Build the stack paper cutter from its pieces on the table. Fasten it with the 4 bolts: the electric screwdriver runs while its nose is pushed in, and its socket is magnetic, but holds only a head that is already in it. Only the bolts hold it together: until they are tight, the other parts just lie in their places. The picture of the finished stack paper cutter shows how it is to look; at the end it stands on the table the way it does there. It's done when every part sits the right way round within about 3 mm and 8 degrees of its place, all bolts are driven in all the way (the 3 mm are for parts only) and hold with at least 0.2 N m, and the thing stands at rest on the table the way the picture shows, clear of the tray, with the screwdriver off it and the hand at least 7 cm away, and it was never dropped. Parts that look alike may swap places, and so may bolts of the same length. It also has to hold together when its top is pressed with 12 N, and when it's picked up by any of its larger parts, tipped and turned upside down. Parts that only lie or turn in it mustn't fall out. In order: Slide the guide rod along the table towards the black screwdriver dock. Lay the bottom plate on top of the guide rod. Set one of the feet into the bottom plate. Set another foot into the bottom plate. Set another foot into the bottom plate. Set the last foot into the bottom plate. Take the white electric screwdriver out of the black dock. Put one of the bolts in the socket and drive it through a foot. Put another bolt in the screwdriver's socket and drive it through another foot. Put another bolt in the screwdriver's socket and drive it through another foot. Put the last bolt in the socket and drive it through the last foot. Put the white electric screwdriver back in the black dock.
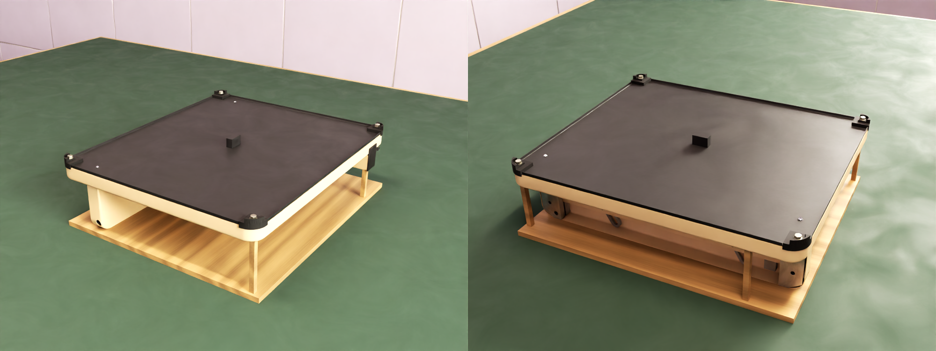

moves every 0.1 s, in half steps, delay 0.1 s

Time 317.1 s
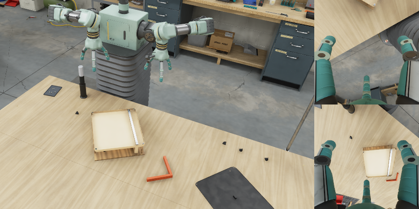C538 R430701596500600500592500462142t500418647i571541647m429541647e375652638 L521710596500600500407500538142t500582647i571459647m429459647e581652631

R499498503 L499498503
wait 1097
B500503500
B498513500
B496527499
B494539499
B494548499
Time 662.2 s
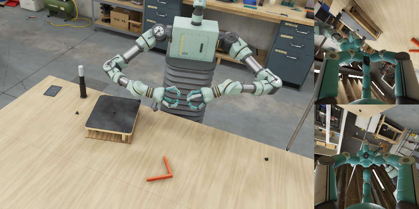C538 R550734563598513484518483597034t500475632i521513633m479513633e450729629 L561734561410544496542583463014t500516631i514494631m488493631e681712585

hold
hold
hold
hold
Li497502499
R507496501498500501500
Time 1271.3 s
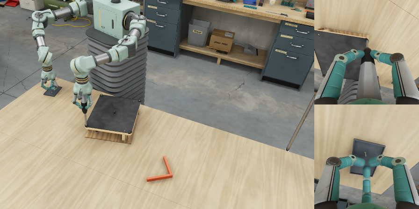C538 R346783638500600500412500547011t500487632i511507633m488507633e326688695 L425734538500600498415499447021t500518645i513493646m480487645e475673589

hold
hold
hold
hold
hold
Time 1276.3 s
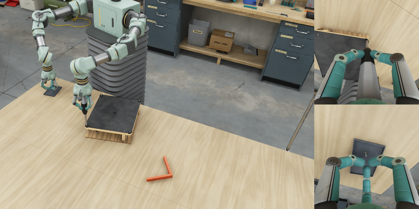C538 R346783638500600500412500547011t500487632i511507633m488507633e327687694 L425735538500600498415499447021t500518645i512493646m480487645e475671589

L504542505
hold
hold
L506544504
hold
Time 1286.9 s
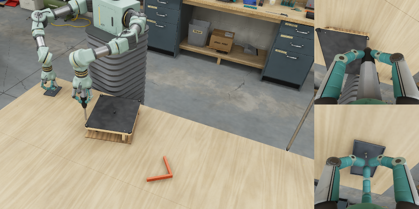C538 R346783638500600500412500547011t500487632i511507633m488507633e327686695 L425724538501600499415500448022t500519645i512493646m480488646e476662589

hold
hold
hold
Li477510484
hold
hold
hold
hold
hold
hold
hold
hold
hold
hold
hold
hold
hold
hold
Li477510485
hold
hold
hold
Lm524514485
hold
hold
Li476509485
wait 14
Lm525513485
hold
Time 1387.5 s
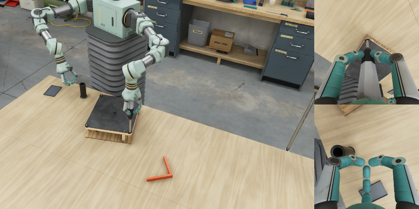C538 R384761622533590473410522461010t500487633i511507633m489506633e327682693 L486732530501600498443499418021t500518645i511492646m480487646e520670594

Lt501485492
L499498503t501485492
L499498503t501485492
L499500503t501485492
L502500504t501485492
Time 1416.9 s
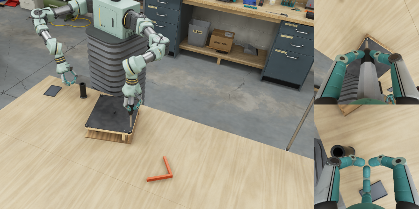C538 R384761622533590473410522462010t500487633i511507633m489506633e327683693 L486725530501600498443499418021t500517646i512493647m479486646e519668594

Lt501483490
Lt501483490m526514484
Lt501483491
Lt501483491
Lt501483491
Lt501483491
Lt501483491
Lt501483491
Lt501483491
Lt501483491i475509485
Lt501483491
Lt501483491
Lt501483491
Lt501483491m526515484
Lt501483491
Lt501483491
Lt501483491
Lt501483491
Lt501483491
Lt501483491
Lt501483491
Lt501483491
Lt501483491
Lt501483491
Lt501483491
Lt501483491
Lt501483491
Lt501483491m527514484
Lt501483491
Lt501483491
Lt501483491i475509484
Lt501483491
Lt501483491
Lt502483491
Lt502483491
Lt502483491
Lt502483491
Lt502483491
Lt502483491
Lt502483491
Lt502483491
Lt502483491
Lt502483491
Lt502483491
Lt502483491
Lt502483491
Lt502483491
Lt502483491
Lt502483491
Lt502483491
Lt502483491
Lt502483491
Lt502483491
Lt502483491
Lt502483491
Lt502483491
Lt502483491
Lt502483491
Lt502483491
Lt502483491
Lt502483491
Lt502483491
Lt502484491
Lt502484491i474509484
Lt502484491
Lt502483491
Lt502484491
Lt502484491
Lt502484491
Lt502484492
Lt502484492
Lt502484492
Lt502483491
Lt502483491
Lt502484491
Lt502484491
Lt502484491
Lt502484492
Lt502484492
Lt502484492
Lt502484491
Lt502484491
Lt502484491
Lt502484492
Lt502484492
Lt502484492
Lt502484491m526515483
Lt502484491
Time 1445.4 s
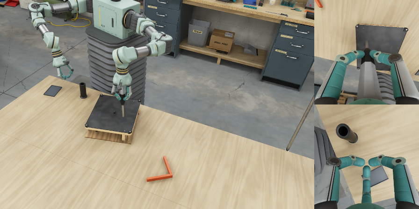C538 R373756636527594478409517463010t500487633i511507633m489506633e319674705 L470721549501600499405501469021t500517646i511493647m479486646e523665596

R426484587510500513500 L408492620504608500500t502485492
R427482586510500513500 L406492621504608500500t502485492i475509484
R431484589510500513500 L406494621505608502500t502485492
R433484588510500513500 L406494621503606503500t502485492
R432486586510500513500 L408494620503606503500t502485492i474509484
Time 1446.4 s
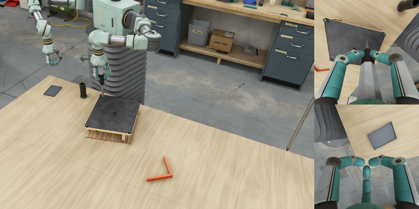C538 R345752668511599490407507464010t500487633i511507633m489506633e311663733 L435720592501600501454499589021t500517646i511493647m479486646e503661590

R424480588510500513500e495488584 L408496620503606503500t502485492
R429482585509500511500 L408494620503606503500t502485492i474509484
R433486579509500511500 L405494619503608503500t502485492
R441488573509500509500e499510569 L406492621503608503500t502485492
R450490563509500509500 L409492617502606504500t502485492i475509484
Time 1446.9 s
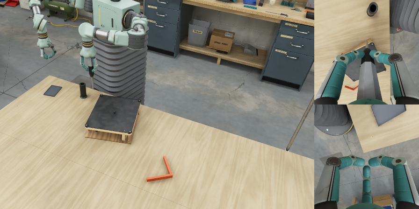C538 R331749684504600496406503465010t500487633i511507633m489506633e310661749 L416720614501600503523497597021t500517646i511493647m479486646e479658589

R461492549e501514546 L418496608503600505500t502485492
R471494538505500506500 L431504594503588505500t502485492
L449512570503568503500t502485492
L465512547502548504500t502485492
L481508526501528502500t502485492
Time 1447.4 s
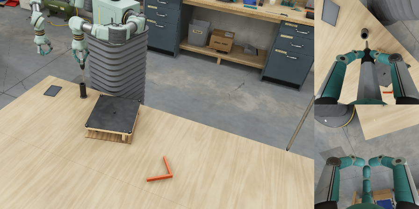C538 R324748692500600500406500465010t500487633i511507633m489506633e311663756 L402721632501600504573497568021t500517646i511493647m479486646e460656593

Lt502485492
Lt502485492
Lt502485492i474509484
Lt502485492
Lt502485492
Lt502485492i475509484
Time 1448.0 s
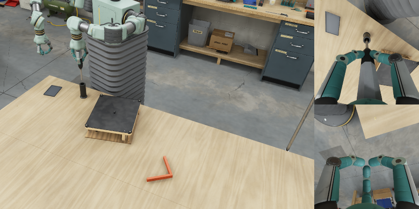C538 R323748692500600500406500465010t500487633i511507633m489506633e311663756 L400723634500600504579497561021t500517646i511493647m479486646e458657594

Lt502485492
Lt502485492
Lt502485492i474509484
Lt502485492
Lt502485492
Lt502485492
Lt502485492i475509484
Lt502484492
Lt502484492
Lt502485492i474509484
Lt502485492
Lt502485492
Lt502484492i475509484
Lt502484492
Lt502485492
Lt502485492
Lt502485492i474509484
Lt502484492
Lt502484492
Lt502484492
Lt502485492i475509484
Lt502485492
Lt502485492
Lt502484492i474509484
Lt502484492
Lt502484492
Lt502485492
Lt502485492
Lt502484492
Lt502484492m526515483
Lt502484492
Lt502485492
Lt502485492
Lt502484492
Lt502484492
Lt502484492
Lt502485492
Lt502485492
Lt502484492
Lt502484492
Lt502484492
Lt502485492
Lt502485492
Lt502484492
Lt502484492
Lt502484492
Lt502485492
Lt502485492
Lt502485492
Lt502484492
Lt502484492
Lt502484492
Lt502485492
Lt502485492
Lt502485492
Lt502484492
Lt502484492m527514484
Lt502484492
Lt502485492i475509484
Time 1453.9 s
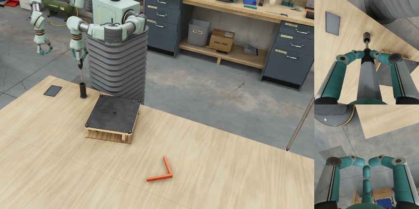C538 R323748692500600500406500465010t500487633i511507633m489506633e311663756 L400723634500600504579497561021t500517646i511493647m478486646e458657594

Lt502485492
Lt502485492
Lt502484492
Lt502484492
Lt502485492
Lt502485492
Lt502485492
Lt502484492
Lt502484492
Lt502485492
Lt502485492
Lt502485492
Lt502484492
Lt502484492
Lt502485492
Lt502485492
Lt502485492
Lt502484492
Lt502484492
Lt502485492
Lt502485492
Lt502485492
Lt502484492
Lt502484492
Lt502485492
Lt502485492
Lt502485492
Lt502484492
Lt502484492
Lt502484492
Lt502485492
Lt502485492
Lt502485492
Lt502484492
Lt502484492
Lt502484492
Lt502485492
Lt502485492
Lt502485492
Lt502484492
Lt502484492
Lt502484492
Lt502485492
Lt502485492
Lt502485492
Lt502484492
Lt502484492
Lt502484492
Lt502485492
Lt502485492
Lt502484492
Lt502484492
Lt502484492
Lt502485492
Lt502485492
Lt502484492
Lt502484492
Lt502484492
L503498501t502485492
L504510498t502485492
L504526498t502484492
L504552498t502484492
L504576498497500499500t502484492
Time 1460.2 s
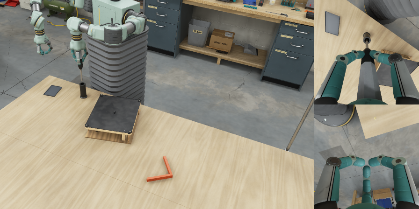C538 R323748692500600500406500465010t500487633i511507633m489506633e311663756 L400725634500600504579497561021t500517646i511493647m479486646e458659594

L504594500t502485492
L503604501t502485492
L503600501t502485492
L504588500t502484492
L504570500t502484492
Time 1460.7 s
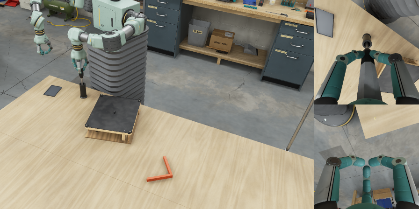C538 R323748692500600500406500465010t500487633i511507633m489506633e311663756 L400743634501600503579497561021t500517646i511493647m479486646e455671593

L503552501501500502500t502484492
L501538502t502485492
L500528500t502485492
L502518499t502485492
L502510499t502487493i479509487m523513487
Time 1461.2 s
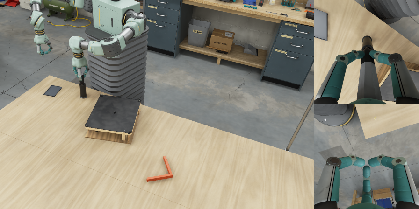C538 R323748692500600500406500465010t500487633i511507633m489506633e311663756 L399753634501600503579497561021t500517646i511493647m479486646e455677593

Lt501494497i490503495m510505495
Lt500501500i500499500m500499500
Lt500501500i502499500m499499500
Lt500502500i503498500m498498500
L503498501t500503500i503498500m498498500
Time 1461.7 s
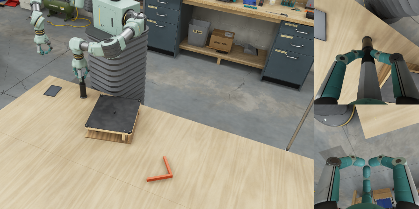C538 R323748692500600500406500465010t500487633i511507633m489506633e311663756 L399754634501600503579497561025t500520646i513492647m476486646e455677594

Lt500511500i514492500m491494500
Lt500521500i520489500m485492501
Lt500517500m488494501
Lt500509500m494498500
Lm501501500
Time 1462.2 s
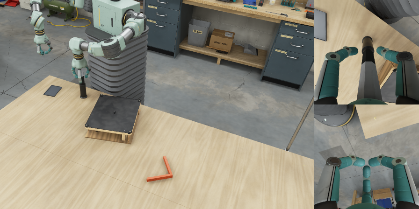C538 R323748692500600500406500465010t500487633i511507633m489506633e311663756 L399754634500600503579498561062t500539647i531482647m463478647e455677594

Lm503502500
hold
hold
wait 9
L502492499
L504480498
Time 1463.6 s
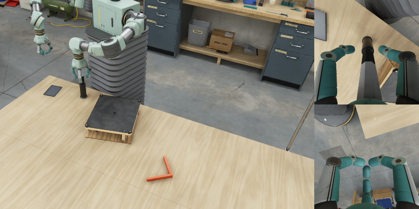C538 R323748692500600500406500465010t500487633i511507633m489506633e311663756 L399754634501600503579498561062t500539647i534480647m466480647e455677594

L504458498
L503434497
L502410499
L503390501e506436499
Re498502496 L504382505
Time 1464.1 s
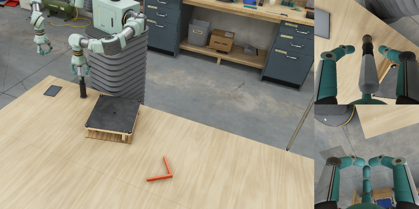C538 R323748692500600500406500465010t500487633i511507633m489506633e311662756 L399744633500600503579498561062t500539647i534480647m466480647e456669593

L507386506
L508404503
L507424501
L506446499
L504468498
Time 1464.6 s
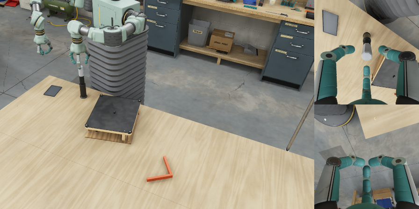C538 R323748692500600500406500465010t500487633i511507633m489506633e311663756 L400726634500600503579498561062t500539647i534480647m466480647e458658594

hold
hold
L503496501
hold
hold
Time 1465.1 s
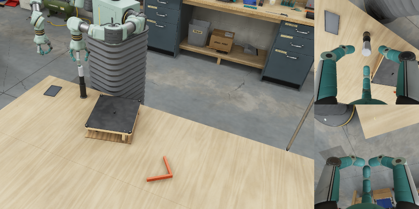C538 R323748692500600500406500465010t500487633i511507633m489506633e311663756 L400723634501600503579497561062t500539647i534480647m466480647e458657594

hold
hold
hold
hold
hold
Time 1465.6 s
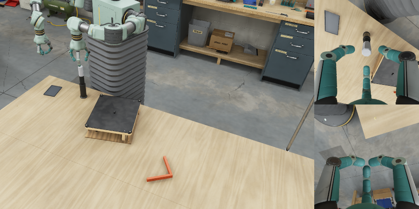C538 R323748692500600500406500465010t500487633i511507633m489506633e311663756 L400723634501600503579497561062t500539647i534480647m466480647e458657594

hold
hold
hold
hold
hold
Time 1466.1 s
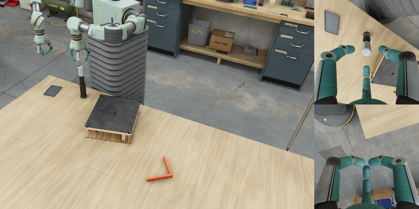C538 R323748692500600500406500465010t500487633i511507633m489506633e311663756 L400723634501600503579497561062t500539647i534480647m466480647e458657594

done
